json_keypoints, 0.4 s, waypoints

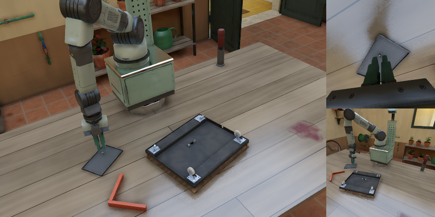R 232 -303 44, 15 -3 -99, 25 97 1, 10. Camera 1191 -469 869, -73 35 -58, 48 87 -9
{"arm": {"points": [213.8, -299.5, 162.4, 227.7, -318.0, 43.7, 235.4, -288.7, 43.9]}}

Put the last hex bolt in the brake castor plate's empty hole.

{"arm": {"points": [168.5, -288.3, 174.4, 223.9, -318.2, 71.1, 231.5, -288.8, 71.1]}}
